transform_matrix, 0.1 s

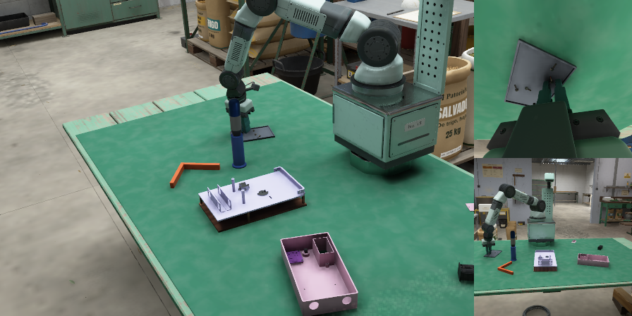R 248 -454 18, -19 -8 -98, 36 -93 0, 11. Camera 1069 1182 854, -38 -80 -46, -88 46 -8
matrix: 0.912 0.364 -0.190 0.248 0.355 -0.931 -0.078 -0.454 -0.206 0.004 -0.979 0.018; gripper: 0.011

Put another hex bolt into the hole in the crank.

matrix: 0.912 0.364 -0.189 0.248 0.356 -0.931 -0.076 -0.454 -0.204 0.002 -0.979 0.017; gripper: 0.000
